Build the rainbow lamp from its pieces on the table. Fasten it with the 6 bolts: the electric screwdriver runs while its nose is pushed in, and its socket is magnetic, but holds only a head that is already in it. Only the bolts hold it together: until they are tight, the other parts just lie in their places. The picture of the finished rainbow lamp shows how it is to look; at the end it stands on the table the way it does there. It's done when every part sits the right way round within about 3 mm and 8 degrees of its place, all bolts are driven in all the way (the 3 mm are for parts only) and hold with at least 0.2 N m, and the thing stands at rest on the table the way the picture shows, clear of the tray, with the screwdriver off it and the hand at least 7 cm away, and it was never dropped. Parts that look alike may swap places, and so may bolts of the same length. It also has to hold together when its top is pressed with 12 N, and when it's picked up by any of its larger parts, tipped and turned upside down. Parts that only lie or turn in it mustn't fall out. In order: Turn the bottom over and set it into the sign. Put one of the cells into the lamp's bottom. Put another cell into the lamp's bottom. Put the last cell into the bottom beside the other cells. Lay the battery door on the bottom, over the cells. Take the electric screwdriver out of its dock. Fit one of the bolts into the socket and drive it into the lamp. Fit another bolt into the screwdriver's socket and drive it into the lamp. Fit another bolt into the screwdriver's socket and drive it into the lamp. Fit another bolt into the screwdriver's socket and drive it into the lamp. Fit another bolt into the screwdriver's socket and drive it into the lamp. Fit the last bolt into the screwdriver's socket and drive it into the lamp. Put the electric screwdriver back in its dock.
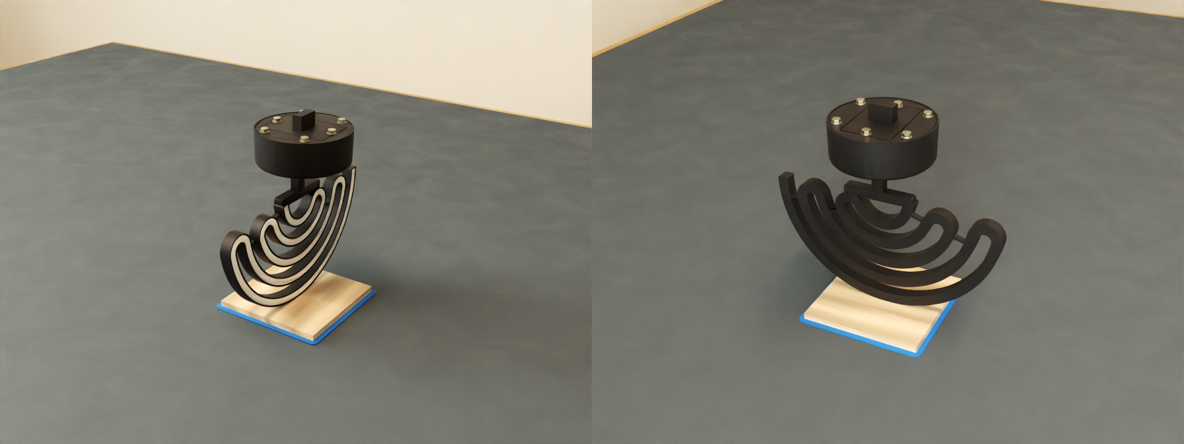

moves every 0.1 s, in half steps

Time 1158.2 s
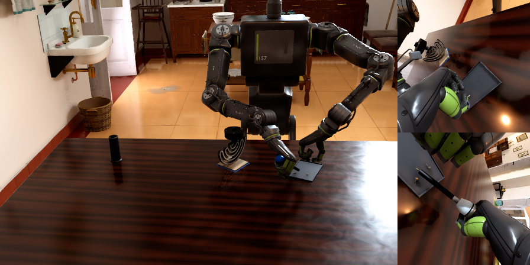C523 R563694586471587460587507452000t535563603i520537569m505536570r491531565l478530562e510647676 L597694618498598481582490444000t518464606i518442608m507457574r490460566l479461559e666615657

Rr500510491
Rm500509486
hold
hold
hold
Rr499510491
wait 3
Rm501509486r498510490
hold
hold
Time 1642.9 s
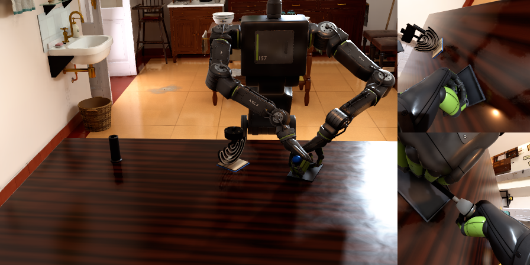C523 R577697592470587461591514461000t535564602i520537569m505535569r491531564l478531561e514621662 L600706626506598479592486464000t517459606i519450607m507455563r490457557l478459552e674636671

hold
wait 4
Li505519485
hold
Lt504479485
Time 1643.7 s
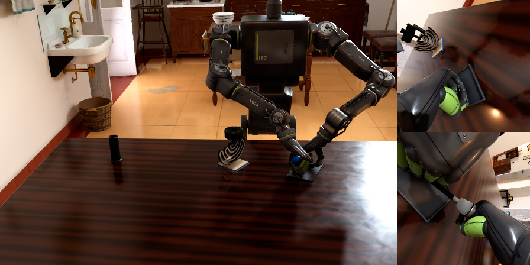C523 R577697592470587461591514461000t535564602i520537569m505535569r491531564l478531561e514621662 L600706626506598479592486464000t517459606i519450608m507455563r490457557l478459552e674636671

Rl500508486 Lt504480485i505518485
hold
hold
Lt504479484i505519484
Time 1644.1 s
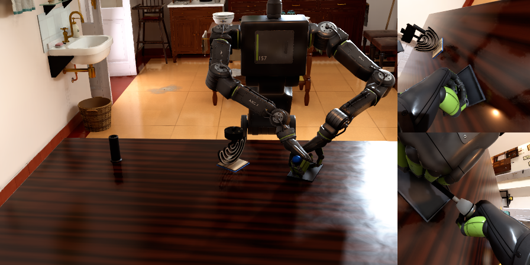C523 R577697592470587461591514461000t535564602i520537569m505535569r491531564l478530561e514621662 L600706626506598479592486464000t517459606i519450607m507455563r490457557l478459552e674636671

hold
Rm500512491
hold
R499496504
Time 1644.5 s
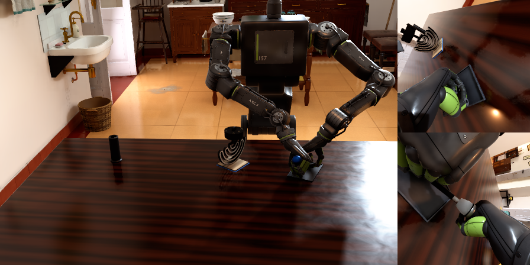C523 R577697592470587461591514461000t535564602i520537569m506535569r491531564l478530561e514621662 L600706626506598479592486464000t517459606i519450607m507455563r490457557l478459552e674636671

hold
R501496506
R501498506
R501498506
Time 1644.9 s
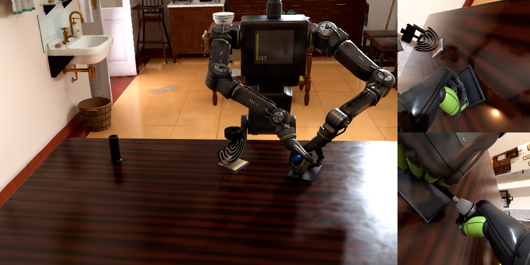C523 R577696593470587462591514461000t535564602i520537569m506535569r491531564l478530561e514621662 L600706626506598479592486464000t517458606i519450607m507455563r490457557l478459552e674636671

hold
R499498504500500500500l501509486
R499498502m500511490
R499496502500498500500
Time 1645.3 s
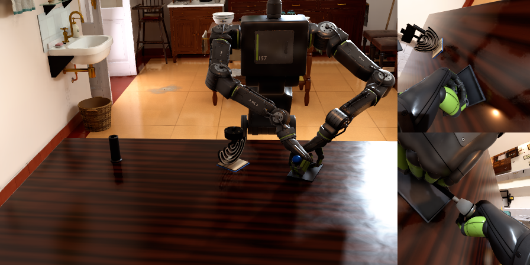C523 R577697593470588463591514461000t535564602i520537569m506535569r491531564l478531561e514621662 L600706626506598479592486464000t517459606i519450607m507455563r490457557l478459552e674636671

L500496503
R499496502 L499490504
L500480507i505519485
R497494500 L503474509t503481486i504517486m500500501e509484497
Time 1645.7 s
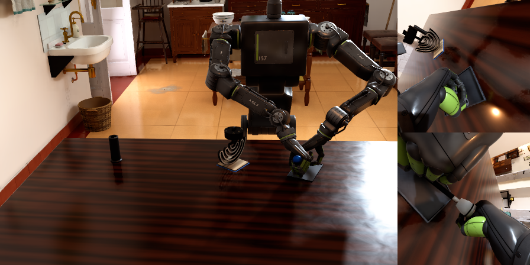C523 R578697593470588462591514462000t535564602i520537569m506535569r491531564l478531561e514621662 L601703627506597479592486464000t517458606i519450608m507455563r490457557l478459552e675635671

R496490499497500500500 L503476507t502488492i502510492m500500503r500502502l500500501
R495486494 L500480503t501499498i500499498m500501504r500501503l501502505
R494484488 L498484503t500505500i499493500m500501506r500501506
R492482487 L499488502i499493501m499500506r500501504l500501503
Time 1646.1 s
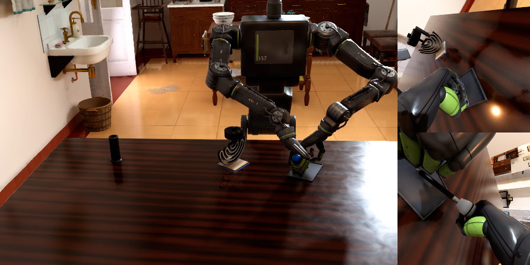C523 R576695590470587461591514461000t535564602i520537569m506535569r491531564l478531561e514620662 L601700628506597479592486464000t517461606i519446607m507457569r490459561l479461556e677632671

R492484490 Lm500500503r500500502l500500502
R493488493 Lm500500502r500500502l500500502
R497492498m499511491 Lm500500502r500500502
Lr500500502l500500502
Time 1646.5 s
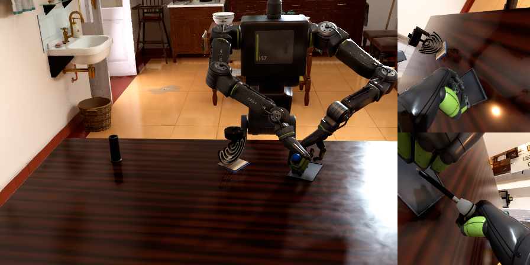C523 R576693588470587461591514461000t535564602i520537569m505535569r491531564l478531561e514619661 L601699628506597479592486464000t517463606i519442608m506456572r490459564l479461558e677632671

Lm500500502r500500502
Lm500500502
Lr500501501
hold
Rm500511490
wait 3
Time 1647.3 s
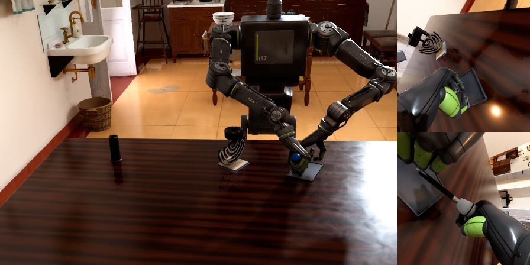C523 R576693589470587461591514461000t535564602i520537569m505535569r491531564l478531561e514619661 L601699628506597479592486464000t517464606i519442608m506456574r490460566l478461559e677632671

hold
hold
Rl500508486
hold
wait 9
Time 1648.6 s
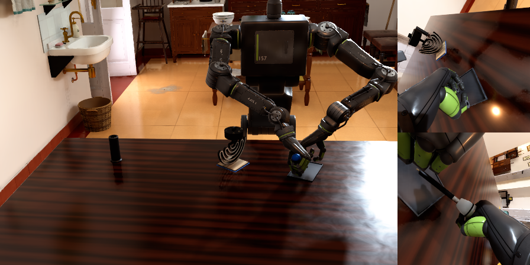C523 R576693588470587461591514461000t535564602i520537569m505535569r491531564l478530561e514619661 L601699628506597479592486464000t517464606i519442608m506456574r490460566l478461559e677632671

hold
hold
hold
hold
Rl501509487
Ri500508488
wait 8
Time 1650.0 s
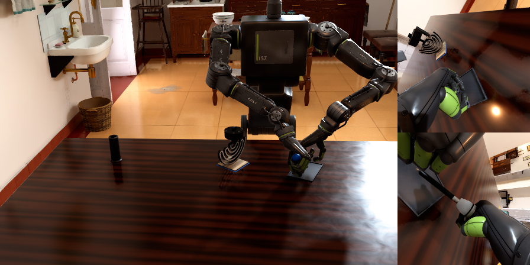C523 R576693588470587461591514461000t535564602i520537569m505535569r491531564l478531561e514619661 L601699628506597479592486464000t517464606i519442608m506456574r490460566l478461559e677632671

hold
hold
Ri501507488
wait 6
Rm500512491
Rl500508487
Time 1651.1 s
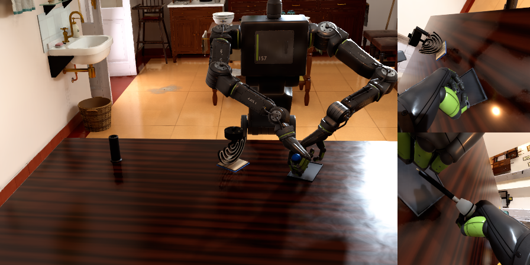C523 R576693588470587461591514461000t535564602i520537569m505535569r491531564l478531561e514619661 L601699628506597479592486464000t517464606i519442608m506456574r490460566l478461559e677632671

hold
hold
hold
hold
hold
Rm500511490
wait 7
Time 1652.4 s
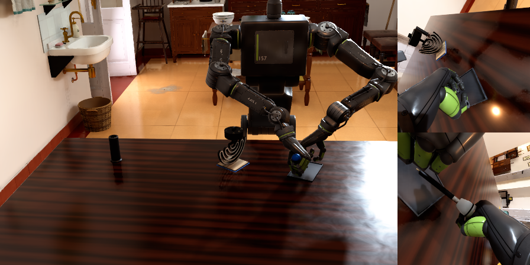C523 R576693588470587461591514461000t535564602i520537569m506535569r491531564l478530561e514619661 L601699628506597479592486464000t517464606i519442608m506456574r490460566l478461559e677632671

hold
hold
hold
hold
Rl501509486
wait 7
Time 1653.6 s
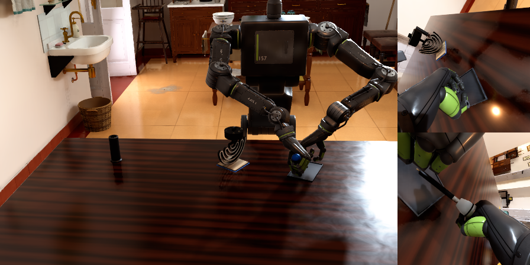C523 R576693588470587461591514461000t535564602i520537569m506535569r491531564l478531561e514619661 L601699628506597479592486464000t517464606i519442608m506456574r490460566l478461559e677632671

hold
hold
Rm499511490
hold
Rl500509487
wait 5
R499494502
R493484493
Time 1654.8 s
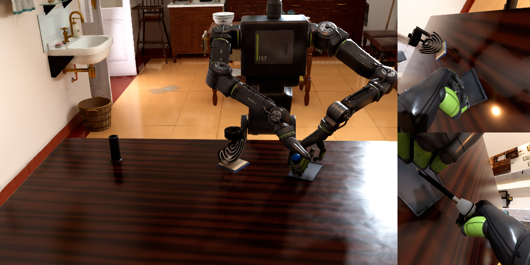C523 R575693588470587461591514462000t535564602i520537569m505535569r491531564l478531561e514619661 L601699628506597479592486464000t517464606i519442608m506456574r490460566l478461559e677632671

R488470482
R481456472m500511491
R476448461
R467440450500502500500
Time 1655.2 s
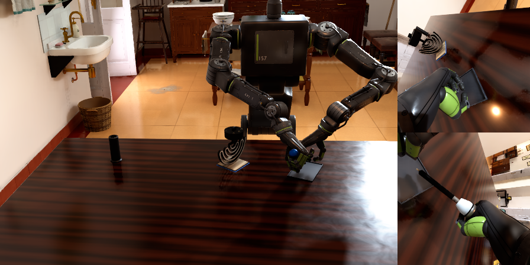C523 R571684580470587461591514461000t535564602i520537569m505535569r491531564l478531561e514615660 L601699628506597479592486464000t517464606i519442608m506456574r490460566l478461559e677632671

R462434447
R454430444
R449432447498500499500
R444434454496500495500m500511490
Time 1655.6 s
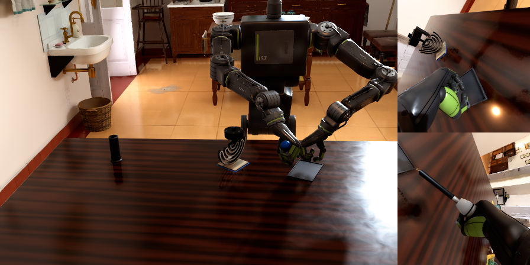C523 R561669567470587461591513461000t535564602i520537569m505535569r491531564l478531561e517611659 L601699628506597479592486464000t517464606i519442608m506456574r490460566l478461559e677632671

R441436462493498493500
R435438472488498486500
R429436480480496479500e423492510
R425440489472494473500
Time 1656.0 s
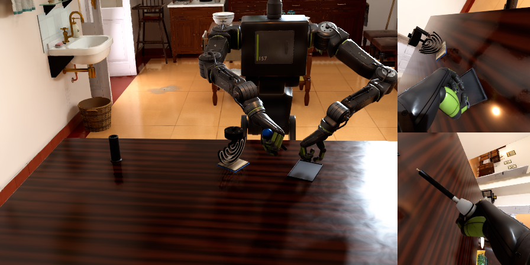C523 R547656560482584450593498462000t535564602i520537569m506535569r491531564l478531561e507608660 L601700628506597479592486464000t517464606i519442608m506456574r490460566l478461559e677632671

R425442496468492468500
R423444505467490467500
R423446512466490469500
R424450522465486470500r498510491
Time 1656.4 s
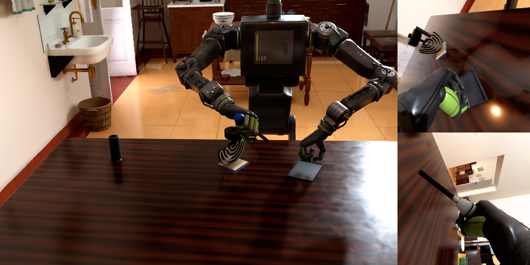C523 R531644560505570429591467474000t535564602i520537569m506535569r491531564l478531561e485616669 L601699628506597479592486464000t517464606i519442608m506456574r490460566l478461559e677632671

R425454531462484474500
R430456541462482478500
R436456553461478483500e471550545
R447458566461474490500r499510491
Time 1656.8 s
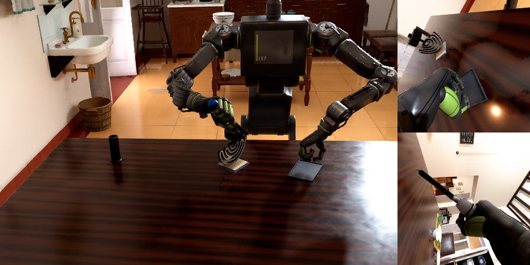C523 R516633569525544414587450500000t535564602i520537569m506535569r490531564l478531561e475630682 L601699628506597479592486464000t517464606i519442608m506456574r490460566l478461559e677632671

R459462574462474495500l500508486
R476468583464474502500
R492470589467474509500
R508474593471474517500e465508546
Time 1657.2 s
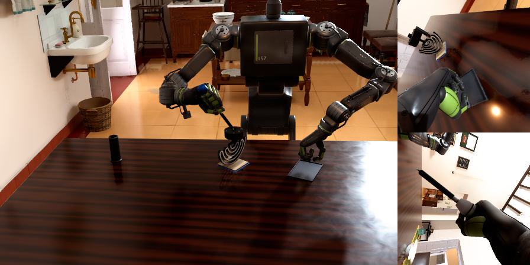C523 R511625587540521411586457529000t535564602i520537569m506535569r491531564l478530561e469637693 L601699628506597479592486464000t517464606i519442608m506456574r490460566l478461559e677632671

R521480595474476523500
R531488595478478528500
R539492591483482532500e465486546
R552498587485486536500
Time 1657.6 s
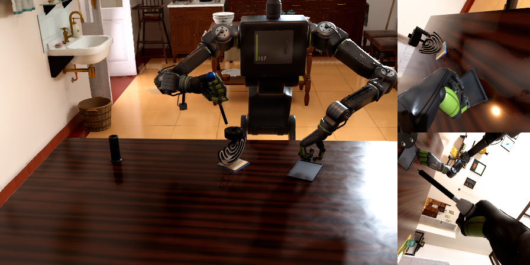C523 R517622607548515414588484546000t535564602i520537569m506535569r491531564l478530561e460636705 L601699628506597479592486464000t517464606i519442608m506456574r490460566l478461559e677632671

R560504586487488537500
R563512581491490538500e467468533
R560514571491494538500l501509487
R551518560494496533500m500512491
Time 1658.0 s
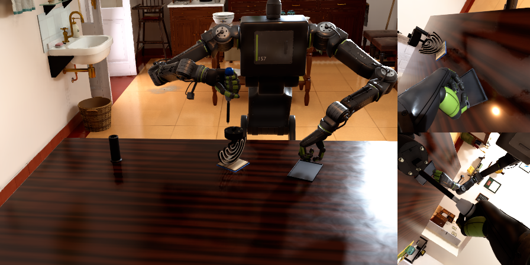C523 R531626623547521414585513550000t535564602i520537569m506535569r491531564l478531561e453630713 L601699628506597479592486464000t517464606i519442608m506456574r490460566l478461559e677633671

R540522547496498527500r500510491
R529522532497500518500
R518516520498500510500
R508512510501498506500r499510491
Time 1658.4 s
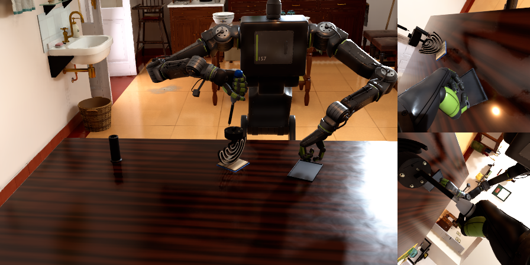C523 R536630629545524414583524550000t535564602i520537569m506535569r491532564l478531561e451627716 L601699628506597479592486464000t517464606i519442608m506456574r490460566l478461559e677633671

R502508504
hold
R500500503502500501500
R500498503
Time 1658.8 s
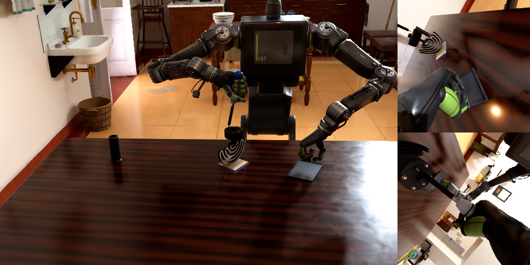C523 R536632629545525414583524550000t535564602i520537569m506535569r491532564l478531561e451627716 L601699628506597479592486464000t517464606i519442608m506456574r490460566l478461559e677633671

hold
hold
Rm499511491
hold
hold
Rr498510491l500509487
hold
hold
hold
hold
Rr499510491
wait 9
Rm500511490
hold
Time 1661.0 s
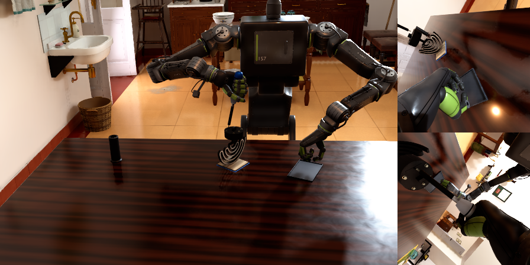C523 R536632629545525414583524550000t535564602i520537569m505535569r491531564l478531561e451627716 L601699628506597479592486464000t517464606i519442608m506456574r490460566l478461559e677633671

hold
Rr500510491
hold
hold
Rr499510491
hold
hold
Rm500512491
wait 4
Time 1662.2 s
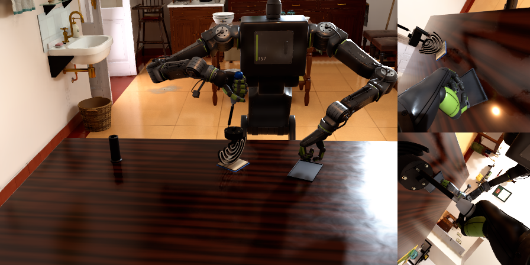C523 R536632629545525414583524550000t535564602i520537569m506535569r491532564l478531561e451627716 L601699628506597479592486464000t517464606i519442608m506456574r490460566l478461559e677633671

Rl500509488
hold
Rr498510491
hold
hold
hold
Rr499510491
Rl500508487
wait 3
Rm499511490
hold
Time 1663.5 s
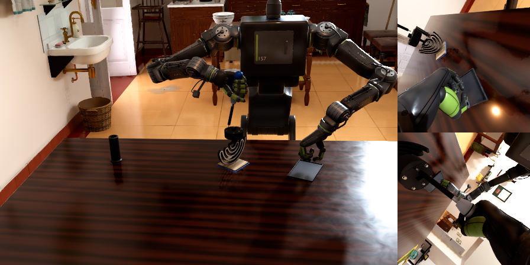C523 R536632629545525414583524550000t535564602i520537569m505535569r491532564l478531561e451627716 L601699628506597479592486464000t517464606i519442608m506456574r490460566l478461559e677633671

hold
hold
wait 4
Rm500511491r500510491
hold
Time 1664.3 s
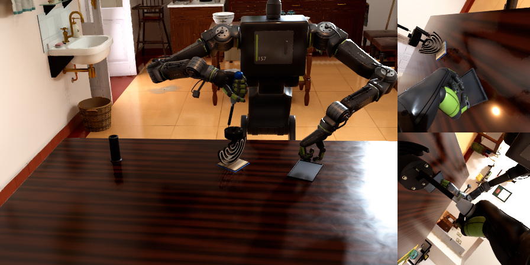C523 R536632629545525414583524550000t535564602i520537569m505535569r491532564l478531561e451627716 L601699628506597479592486464000t517464606i519442608m506456574r490460566l478461559e677633671

hold
hold
hold
Rr499510491l501508486
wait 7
Rr498510491
Rl501509487
hold
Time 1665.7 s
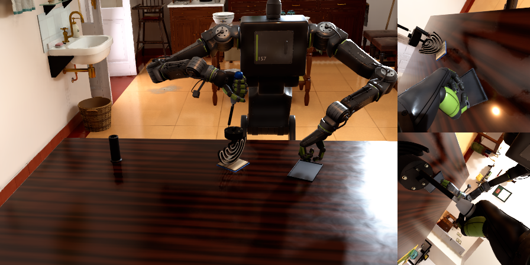C523 R536632629545525414583524550000t535564602i520537569m505535569r491532564l478531561e451627716 L601699628506597479592486464000t517464606i519442608m506456574r490460566l478461559e677633671

hold
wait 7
Rr499510490l500509487
hold
hold
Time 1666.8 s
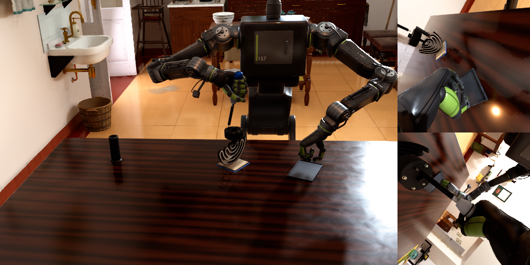C523 R536632629545525414583524550000t535564602i520537569m505535569r491531564l478531561e451627716 L601699628506597479592486464000t517464606i519442608m506456574r490460566l478461559e677633671

hold
hold
hold
hold
Rr500510491
hold
hold
Rr499510491
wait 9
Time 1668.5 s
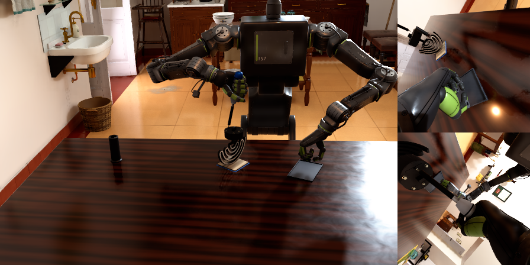C523 R536632629545525414583524550000t535564602i520537569m505535569r491532564l478531561e451627716 L601699628506597479592486464000t517464606i519442608m506456574r490460566l478461559e677633671

hold
Rr498510491
hold
hold
hold
hold
Rr499510491
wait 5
R502500501
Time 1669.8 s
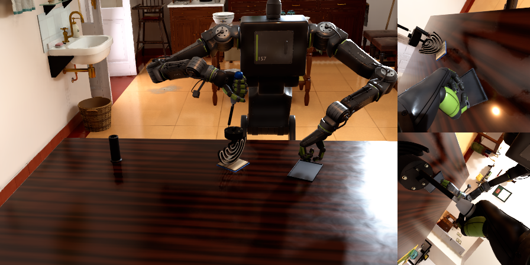C523 R536632629545525414583524550000t535564602i520537569m505535569r491531564l478531561e451627716 L601699628506597479592486464000t517464606i519442608m506456574r490460566l478461559e677633671

R500504500
R500504500
R502502501
R504502501
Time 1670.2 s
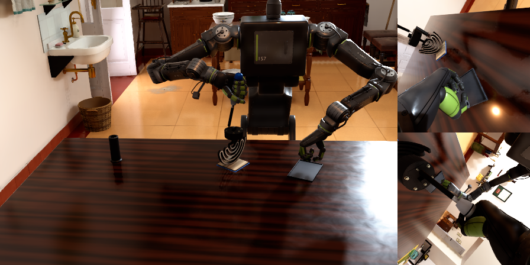C523 R536633629545525414583524550000t535564602i520537569m505535569r491531564l478531561e452628715 L601699628506597479592486464000t517464606i519442608m506456574r490460566l478461559e677633671

R504502501
R500500503500500500500
R494498505498500496500
R489494509497500491500r500510491
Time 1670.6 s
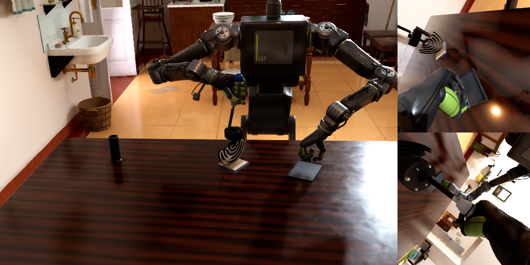C523 R535634629545523414583523550000t535564602i520537569m505535569r491531564l478531561e452629716 L601699628506597479592486464000t517464606i519442608m506456574r490460566l478461559e677633671

R482492512495500487500e492500529
R482490512493500485500
R482490512495500487500
R483490510496500488500
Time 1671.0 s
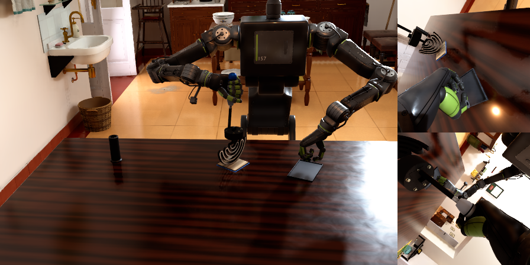C523 R531632631547514413585517549000t535564602i520537569m505535569r491532564l478531561e450630723 L601699628506597479592486464000t517464606i519442608m506456574r490460566l478461559e677633671

R487492508495500489500r499510491
R494496505
R498496503
R500496503500500500500m500511490l500509488
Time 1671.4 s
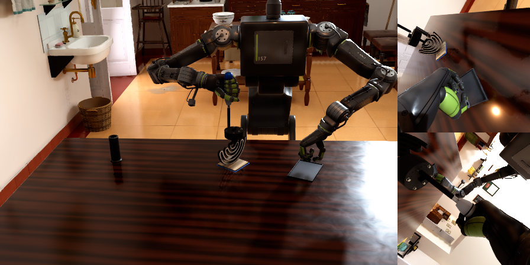C523 R529631632548510413586514549000t535564602i520537569m505535569r491532564l478531561e451631726 L601699628506597479592486464000t517464606i519442608m506456574r490460566l478461559e677633671

hold
hold
Rr498510491
hold
hold
hold
hold
hold
Rm500511491
hold
Rr499510491l500508487
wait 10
Rr500510491
hold
hold
Rm499511491r499510491
hold
hold
hold
hold
Rl501508486
hold
hold
hold
hold
hold
hold
Rr498510491
hold
hold
Rm500511490
hold
Rr499510491
hold
Rl501509487
hold
hold
hold
hold
Rm500511491
hold
Rl500509487
hold
hold
hold
hold
hold
hold
hold
Rr500510491
hold
hold
Rr499510491
hold
hold
hold
hold
Rm499512491
hold
hold
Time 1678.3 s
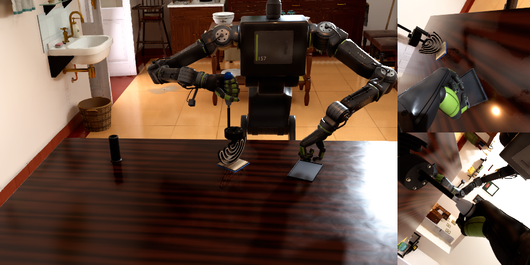C523 R529631632548509413586514549000t535564602i520537569m505535569r491532564l478531561e451631726 L601699628506597479592486464000t517464606i519442608m506456574r490460566l478461559e677633671

hold
Rr498510491
hold
hold
Rm500511491
hold
Rr499510491
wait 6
Rl500509488
Ri501508489
hold
hold
hold
Rl500508487
R500500503m500511490
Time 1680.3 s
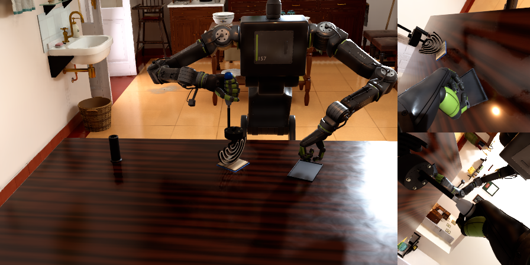C523 R529631632548509413586514549000t535564602i520537569m505535569r491532564l478531562e451631726 L601699628506597479592486464000t517464606i519442608m506456574r490460566l478461559e677633671

R502504504
R503506502r500510491
R502506501
R502510501i500507488
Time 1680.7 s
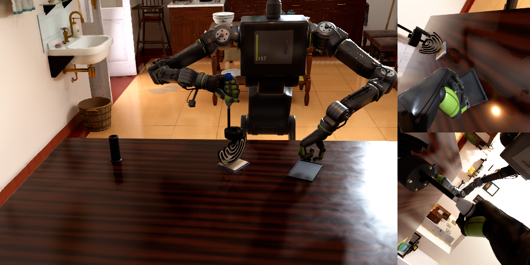C523 R529632632548509413586514549000t535564602i520537569m506535569r491532564l478531561e451632726 L601699628506597479592486464000t517464606i519442608m506456574r490460566l478461559e677633671

R503508500
R502504501
R502502501
R502504501i501507488
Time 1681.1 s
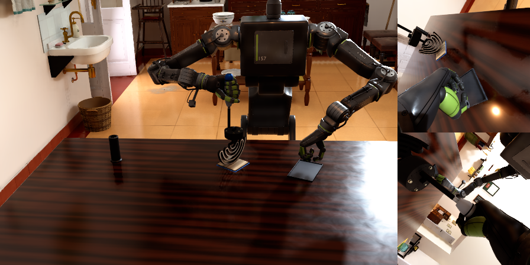C523 R530632632548510413586513549000t535564602i520537569m506535569r491532564l478531561e451632726 L601699628506597479592486464000t517464606i519442608m506456574r490460566l478461559e677633671

Rr499510490
hold
R502506501
hold
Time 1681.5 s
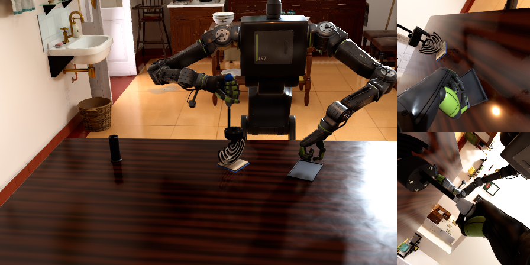C523 R530633631548510413586513549000t535564602i520537569m506535569r491532564l478531561e451632726 L601699628506597479592486464000t517464606i519442608m506456574r490460566l478461559e677633671

R502504501l501508486
hold
Rr498510491
hold
